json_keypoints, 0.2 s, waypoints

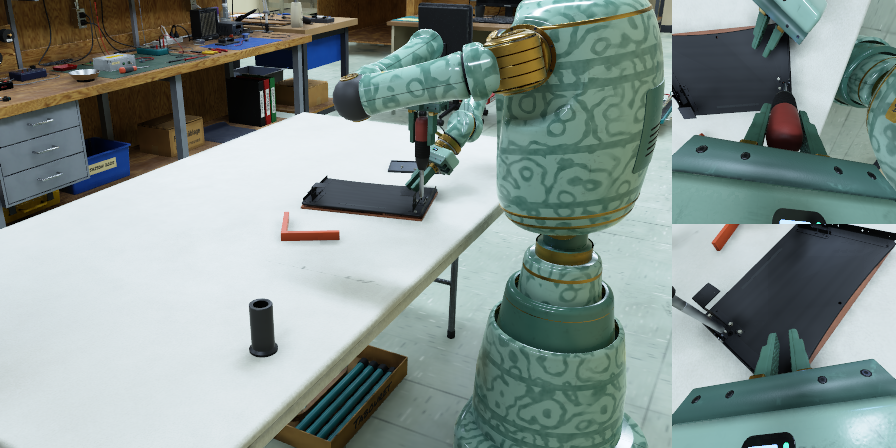R 407 -57 31, 38 67 -64, 87 -50 0, 16. L 351 20 182, -1 0 -100, -100 9 1, 36. Base. Camera -322 1530 648, 48 -79 -38, -86 -51 -2
{"right": {"points": [360.7, -136.9, 107.4, 391.2, -48.1, 30.6, 422.0, -65.9, 30.4]}, "left": {"points": [351.8, 20.4, 302.2, 323.0, 22.6, 182.3, 379.3, 17.4, 182.0]}, "base": [0.0, 0.0, 0.000]}

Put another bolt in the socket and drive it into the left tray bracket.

{"right": {"points": [361.7, -136.8, 106.7, 392.0, -48.6, 29.2, 422.7, -66.5, 29.0]}, "left": {"points": [352.4, 20.0, 296.5, 328.6, 22.1, 176.7, 374.9, 17.9, 176.4]}, "base": [0.1, 0.6, 0.000]}
